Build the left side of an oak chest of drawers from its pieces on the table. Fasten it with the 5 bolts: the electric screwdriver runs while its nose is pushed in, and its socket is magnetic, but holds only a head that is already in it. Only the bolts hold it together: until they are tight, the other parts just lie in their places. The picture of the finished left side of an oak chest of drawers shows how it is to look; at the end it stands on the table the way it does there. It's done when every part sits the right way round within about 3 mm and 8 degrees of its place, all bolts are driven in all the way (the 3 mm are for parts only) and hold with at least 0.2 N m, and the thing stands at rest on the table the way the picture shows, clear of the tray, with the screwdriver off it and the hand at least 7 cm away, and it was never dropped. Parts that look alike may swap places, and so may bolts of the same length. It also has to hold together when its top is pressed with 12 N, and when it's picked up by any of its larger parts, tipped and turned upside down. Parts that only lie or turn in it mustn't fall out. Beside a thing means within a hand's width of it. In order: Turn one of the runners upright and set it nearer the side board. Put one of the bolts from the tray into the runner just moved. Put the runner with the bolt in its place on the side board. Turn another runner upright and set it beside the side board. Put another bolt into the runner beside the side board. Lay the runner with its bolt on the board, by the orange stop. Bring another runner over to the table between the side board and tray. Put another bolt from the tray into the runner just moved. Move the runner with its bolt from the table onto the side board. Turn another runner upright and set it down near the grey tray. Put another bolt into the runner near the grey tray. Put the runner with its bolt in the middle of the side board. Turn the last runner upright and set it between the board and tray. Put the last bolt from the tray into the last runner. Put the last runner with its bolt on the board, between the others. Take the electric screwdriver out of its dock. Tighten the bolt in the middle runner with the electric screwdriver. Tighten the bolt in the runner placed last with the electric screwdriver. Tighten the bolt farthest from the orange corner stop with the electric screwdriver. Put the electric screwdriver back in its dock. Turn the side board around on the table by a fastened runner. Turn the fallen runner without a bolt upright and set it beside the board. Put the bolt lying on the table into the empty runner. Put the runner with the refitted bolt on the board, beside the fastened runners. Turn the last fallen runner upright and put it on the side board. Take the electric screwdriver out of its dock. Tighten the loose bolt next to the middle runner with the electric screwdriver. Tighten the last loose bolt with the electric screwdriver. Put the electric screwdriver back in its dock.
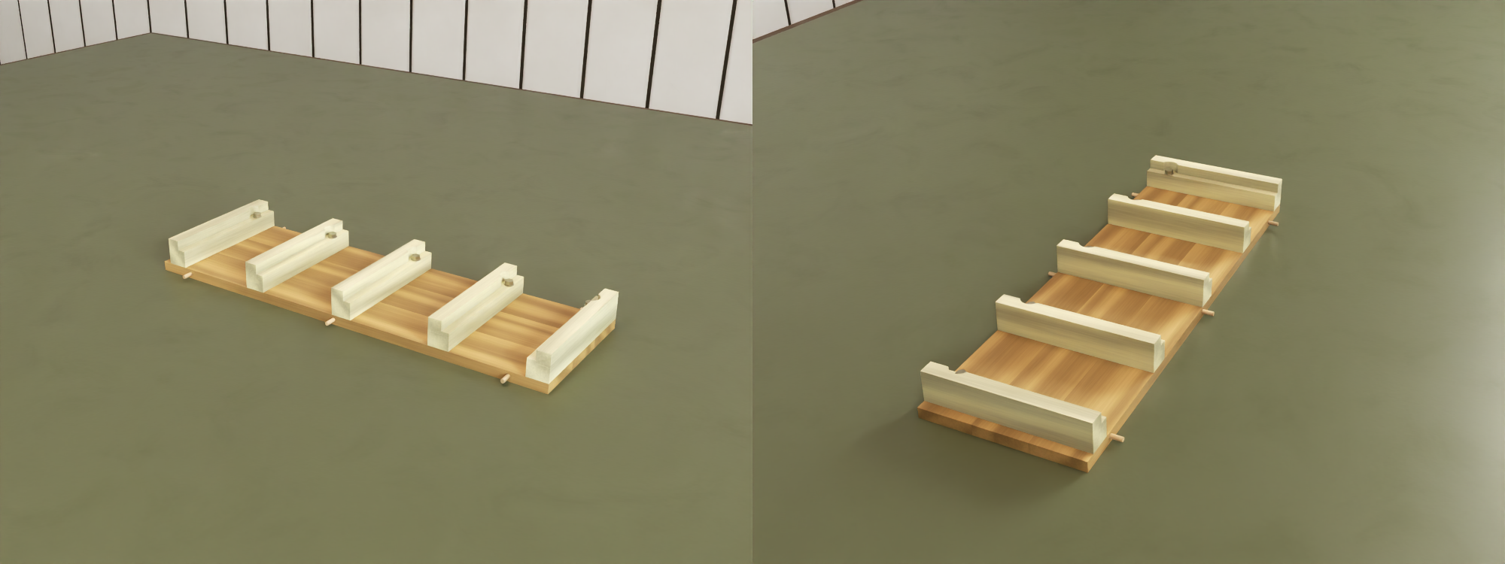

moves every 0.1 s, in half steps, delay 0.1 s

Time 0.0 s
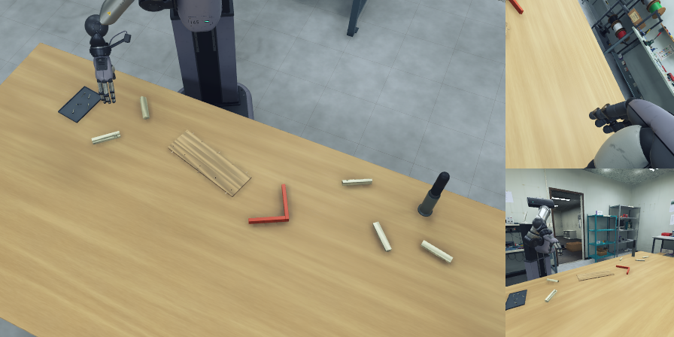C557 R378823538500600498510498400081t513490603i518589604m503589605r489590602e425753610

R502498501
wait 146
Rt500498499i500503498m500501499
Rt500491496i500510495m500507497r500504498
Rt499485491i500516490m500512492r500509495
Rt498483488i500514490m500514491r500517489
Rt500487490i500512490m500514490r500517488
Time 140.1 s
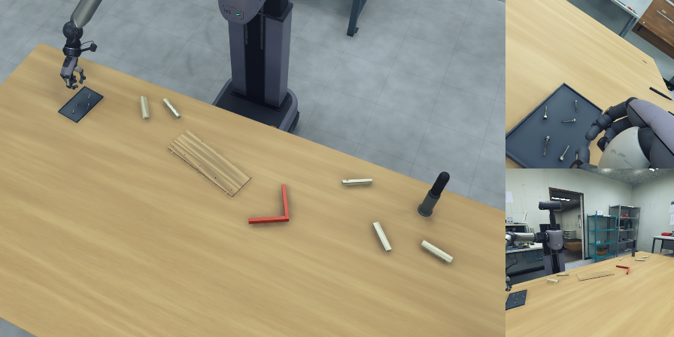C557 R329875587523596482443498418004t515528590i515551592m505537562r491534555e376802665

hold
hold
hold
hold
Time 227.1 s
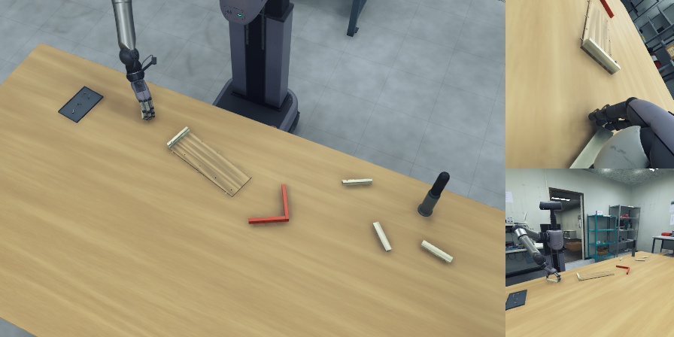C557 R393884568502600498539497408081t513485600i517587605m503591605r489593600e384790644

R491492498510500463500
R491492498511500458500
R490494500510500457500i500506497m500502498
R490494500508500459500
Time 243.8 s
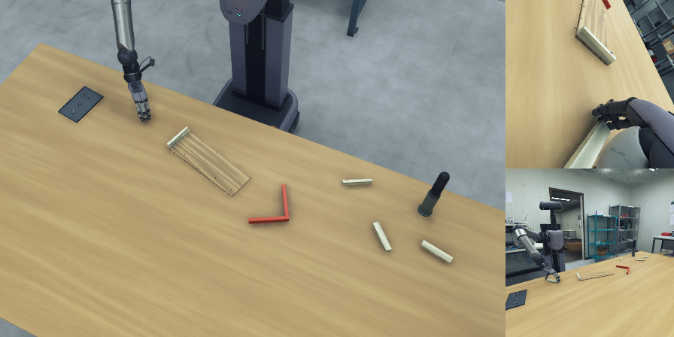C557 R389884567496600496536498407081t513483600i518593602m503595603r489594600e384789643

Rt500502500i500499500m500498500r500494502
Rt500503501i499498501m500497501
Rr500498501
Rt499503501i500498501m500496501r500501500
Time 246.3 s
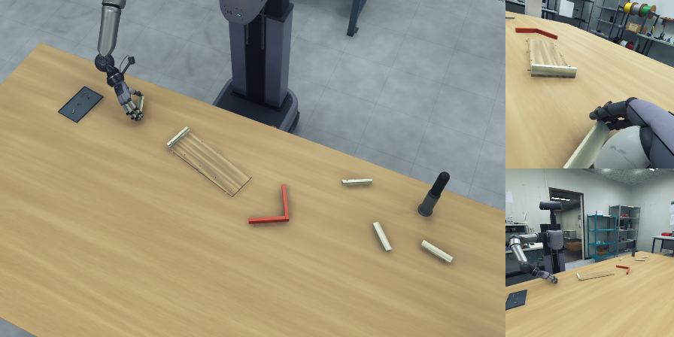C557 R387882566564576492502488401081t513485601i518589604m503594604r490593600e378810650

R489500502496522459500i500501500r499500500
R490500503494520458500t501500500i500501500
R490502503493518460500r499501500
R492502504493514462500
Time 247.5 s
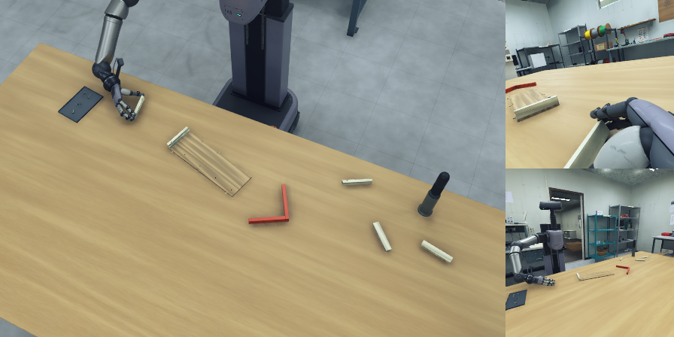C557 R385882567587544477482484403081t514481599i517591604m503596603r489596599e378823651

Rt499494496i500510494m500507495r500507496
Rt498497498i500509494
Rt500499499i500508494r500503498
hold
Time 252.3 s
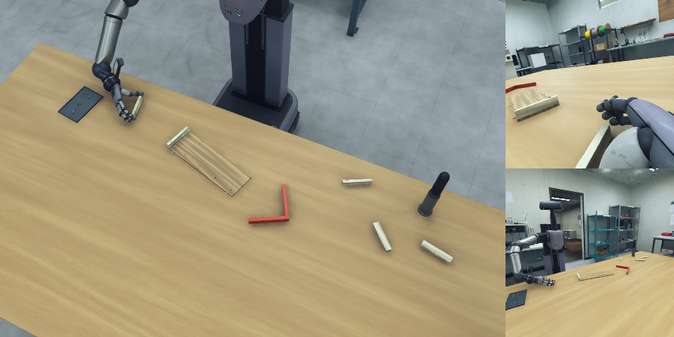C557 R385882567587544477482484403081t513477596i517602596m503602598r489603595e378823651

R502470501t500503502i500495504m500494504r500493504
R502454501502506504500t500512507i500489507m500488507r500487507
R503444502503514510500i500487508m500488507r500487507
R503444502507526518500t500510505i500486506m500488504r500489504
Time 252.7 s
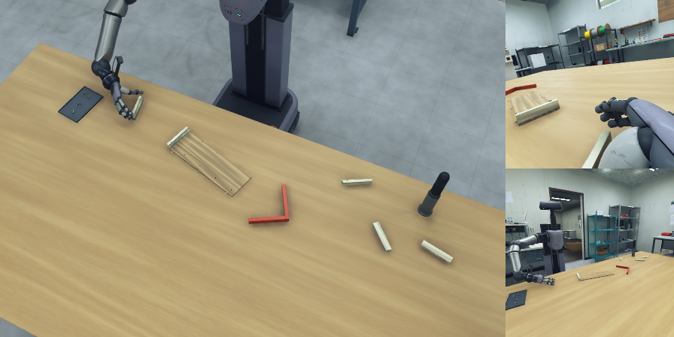C557 R385877567586545475480485403081t512483600i517595601m503594603r489594600e377818655

R505450504511538526500t500510503i500487503m500488501r500489501
R505460504513548532500t500513502i500490501m500488500r500487500
R506468505516554535500i500488500m500488500r500488500
R506474502519556534500i500489500m500488500r500487500
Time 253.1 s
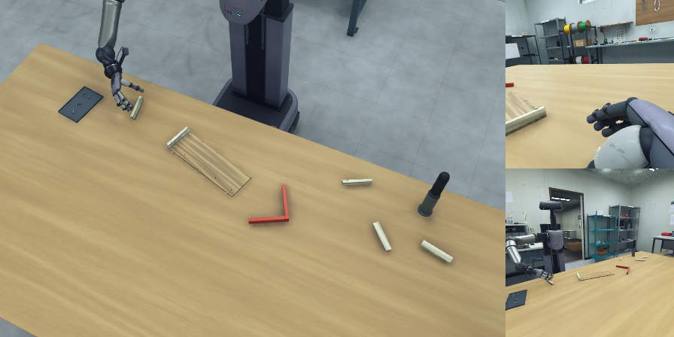C557 R385870567569561460459487410066t513499605i517578605m503578605r489577602e375810668

R507478500522556534500t500510500i500488500m500488500r500488500
R506482499526556532500t500511500i500489500m500488500r500488500
R504486501529556532500t500510500i500495500m500495500r500495500
R500490503531558528500t500510500i500495500m500495500r500496500
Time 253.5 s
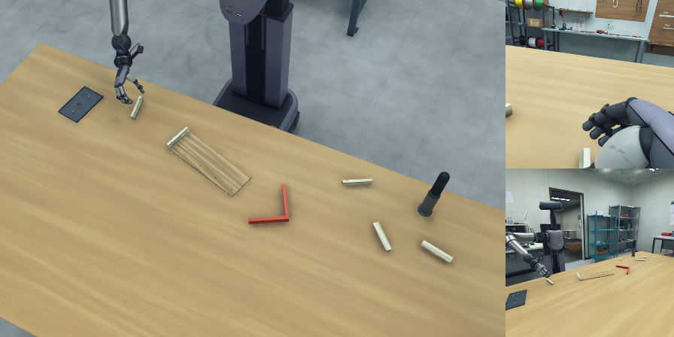C557 R385868567546575452438489422044t512508605i517565605m503565605r489564602e377796668

R499494502535558526500t500502500m500498500
R499498502538558523500t501511498i500490498m501495499
R501502498540558520500t502521495i500486497m501492498e573410382
R502504497540558517500t502526492i500485496m500491498
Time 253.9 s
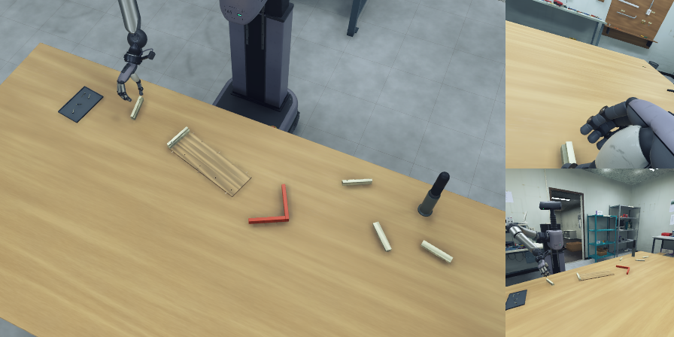C557 R384867568520588457417492444029t513518604i517558605m503560605r489562602e386779652

R504506495540558513500t499496501i500506501m500502501
R504508495540556510500
R505510494540552507500
R506514495538548503500
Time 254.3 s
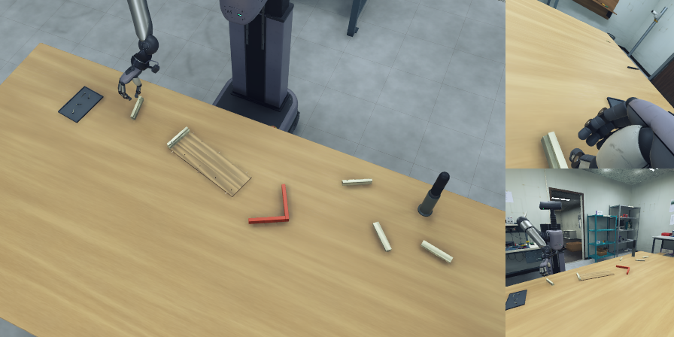C557 R384868568503597474404495472025t513522604i517559605m504560605r489562602e399772635

R505516496533544500500
R505516496528538499500
R504516498522532497500
R504516498518524499500
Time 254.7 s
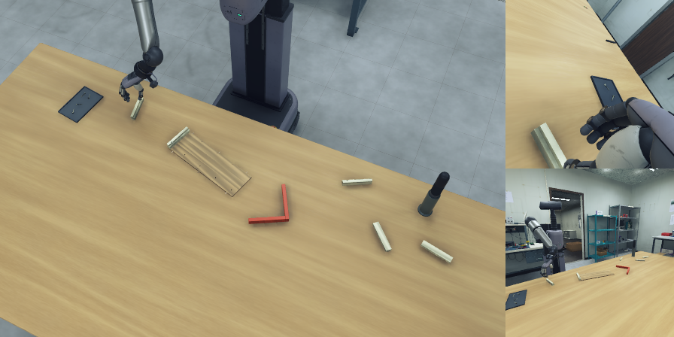C557 R384871568498600492400498495030t512518604i517561605m504561605r489562602e404776625

R504514498514518498500
hold
R503504500
hold
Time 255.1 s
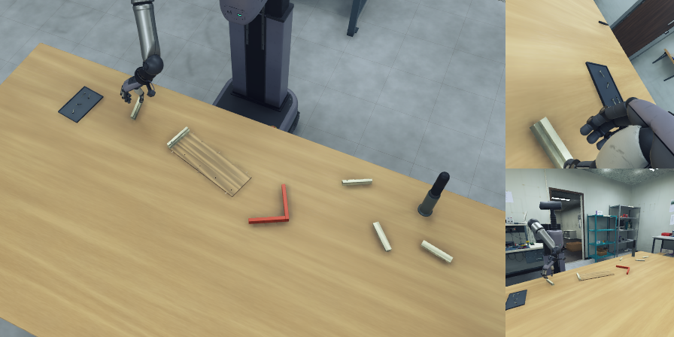C557 R385873568499600500400499505030t512518604i517561605m504561605r489562602e405779622

hold
hold
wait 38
R502508501
R499522504
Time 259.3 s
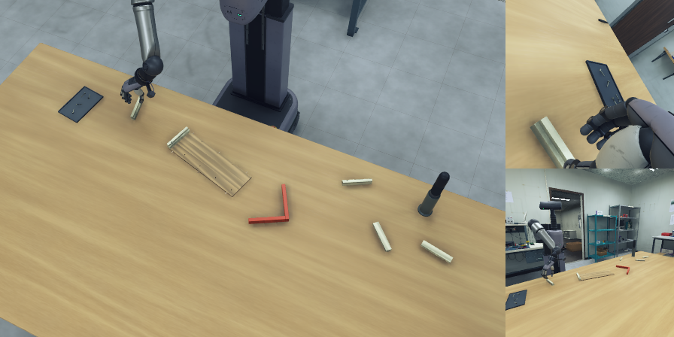C557 R385873568499600500400499505030t512518604i517561605m504561605r489562602e405779622

R499538504500498500500
R499546504
R500546503
R500538503
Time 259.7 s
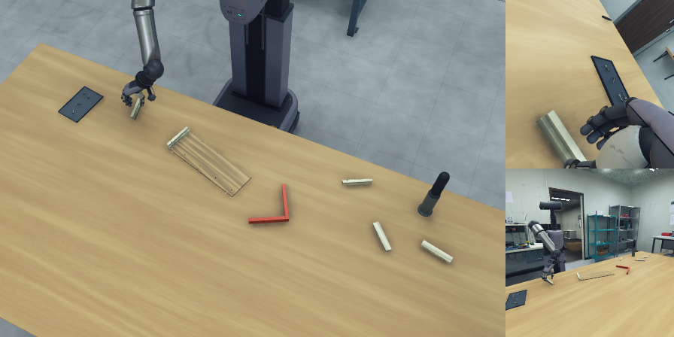C557 R384880569499600500400499504030t512518604i517561605m504561605r489562602e404783620

R502526501
R502514501
hold
Rt500502500m500499500r500499500
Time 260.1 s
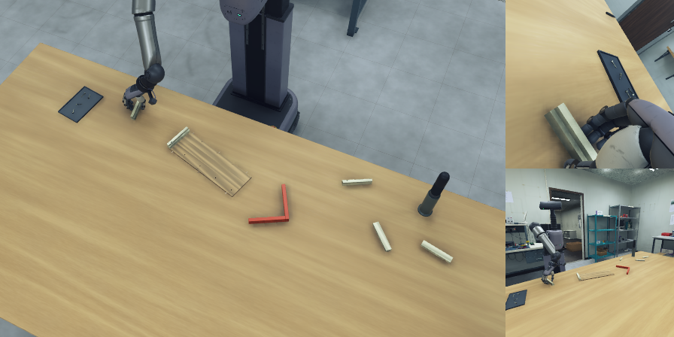C557 R384884569499600500400499504030t512518604i517561605m504561605r489562602e404785618

Rt500506500i500496500m500495500r500495500
hold
Rm500495500r500495500
Rt500504500i500496500m500495500r500495500
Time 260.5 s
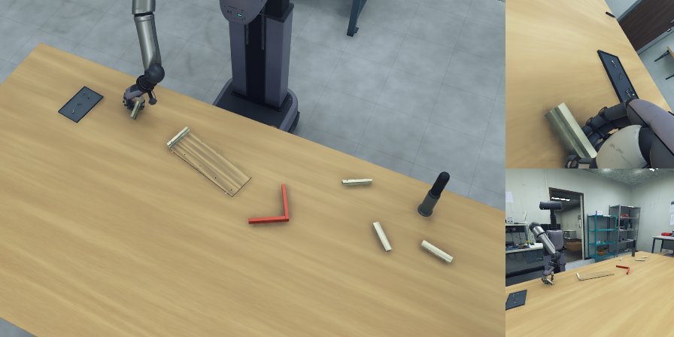C557 R384884569499600500400499504021t512524604i517557605m504556605r489557602e404785618

Rm500495500r500495500
Rt500503500i500496500m500495500r500495500
Rt500504500i500496500m500495500r500495500
Rt500504500i500496500m500495500r500495500
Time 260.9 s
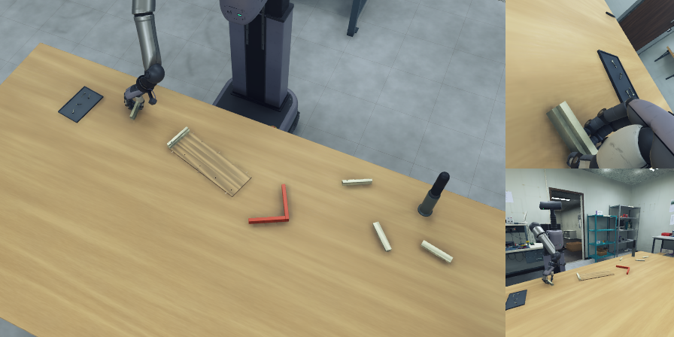C557 R384884569499600500400499504013t512526605i517553605m504551606r489550602e404785619

Rt500501500i500501500m500499500r500496500
Rt501505498i500499499m500499499
Rt501510497i500496499m500498499
Rt501512496i500494498m500497498
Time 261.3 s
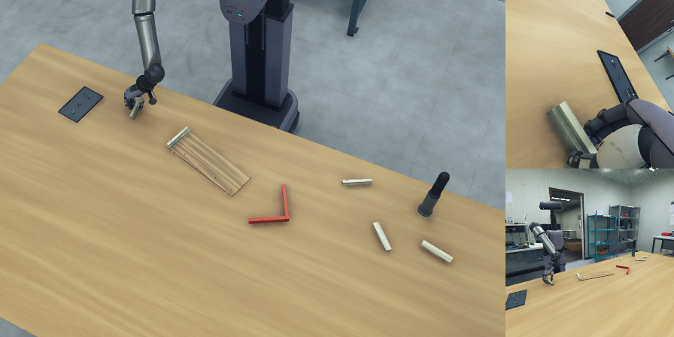C557 R384884569499600500400499504012t513528604i517553605m504551605r489548602e404785619

Rr501498499
Ri500493498m500496498
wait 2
Rt500510497
hold
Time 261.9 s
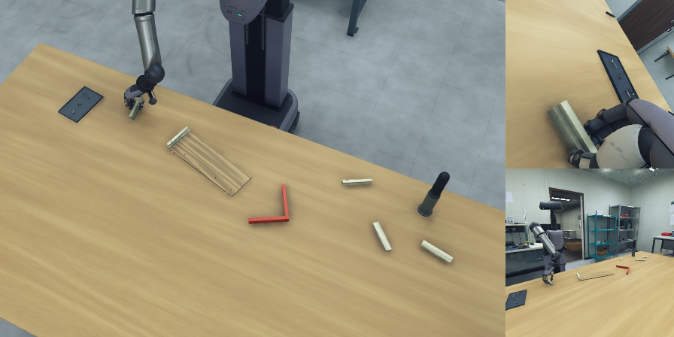C557 R384884569499600500400499504011t513528604i518552605m503550605r490547602e404785618

hold
Ri500494498
hold
hold
hold
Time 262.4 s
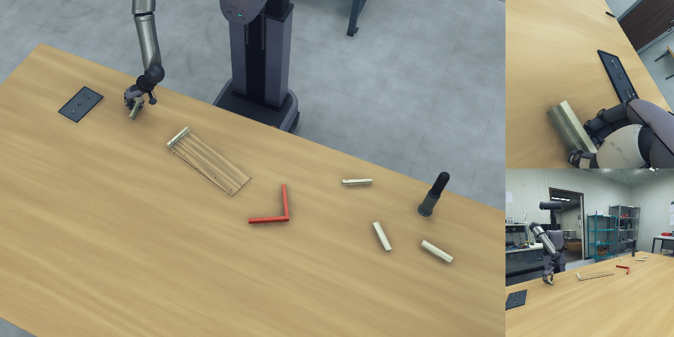C557 R384884569499600500400499504011t513528604i518552605m503550605r490547602e404785618

hold
hold
hold
hold
hold
Rt499510497
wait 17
R502494501
R502486501
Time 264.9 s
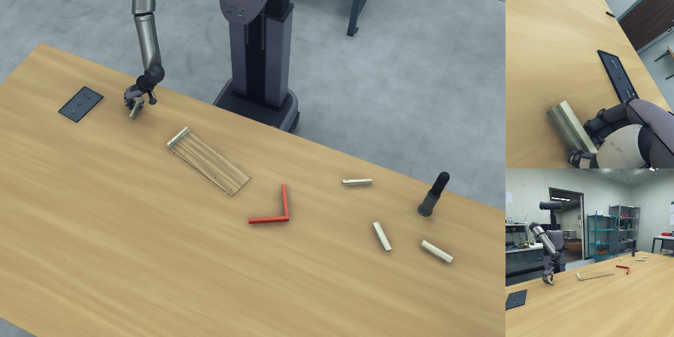C557 R384884569499600500400499504011t513528604i518552605m503550605r490548602e404785619

R506472499499496502500
R512458497499490502500m500497499
R529450492499482502500
R552450484500470500500
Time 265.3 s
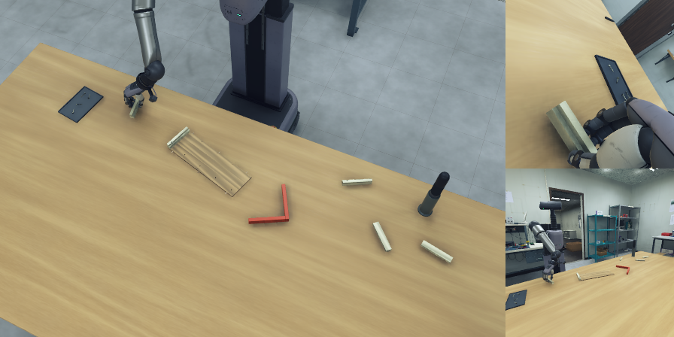C557 R386878568499600500400499500011t513528604i518552605m503550605r490548602e405781621

R578454476500462500500
R600462470502454501500
R612470467500452500500
R620480463500450500500
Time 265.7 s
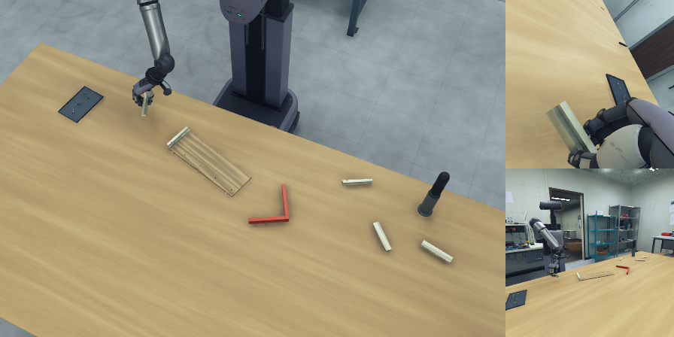C557 R399872564498600500403498477011t513528604i518552605m503550605r490548602e410775621

R624488461500450500500r500499499
R627494460500450500500
R627498460500450500500t500511497
R626502462500450500500r500499500
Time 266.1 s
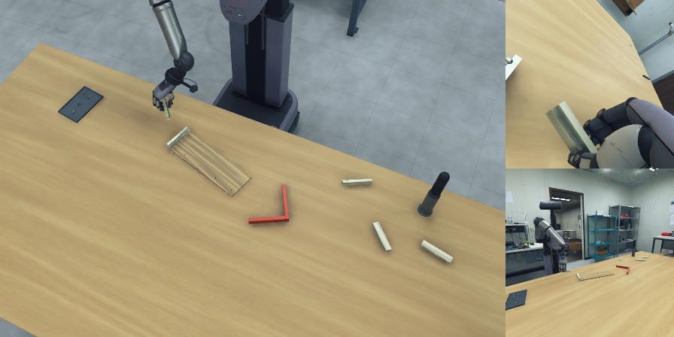C557 R421871556498600499415498447011t513528604i518552605m503550605r490548602e417774617

R622506464500450500500
R615512466500452500500
R606518469500454497500
R595522473500458497500r500498499
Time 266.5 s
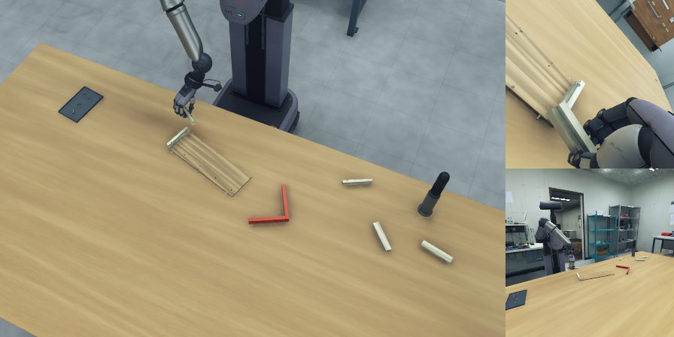C557 R439873550499600499432499427011t513528604i518552605m503550605r490548602e424776612

R580522477498462499500
R569526482500466500500
R554528485500472500500
R537530490500478500500r500499500
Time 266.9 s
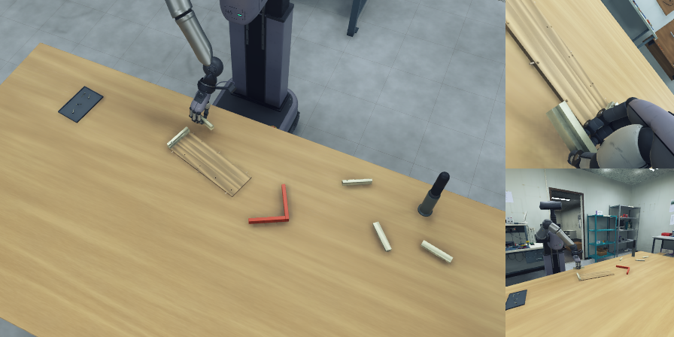C557 R449877547499600499446499416011t513528604i518552605m503550605r490548602e429780608

R522528497498484499500
R511526498
R506522499r500498499
R501516498
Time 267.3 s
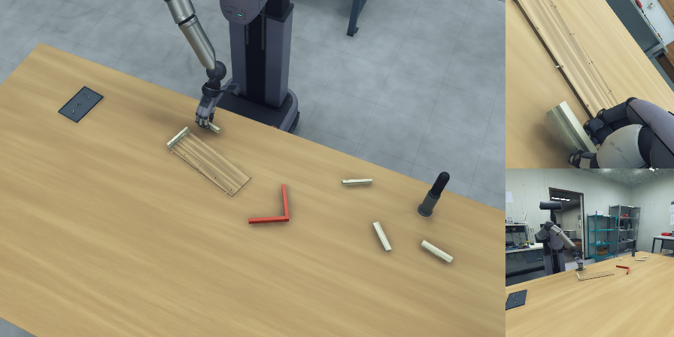C557 R451881546500600498452498413011t513528604i518552605m503550605r489548602e430783606

R500510500
R500508500m501496499
Rt500507498i499497499m500498499r500499500
Rt500501500i500499500m500499500r500499500
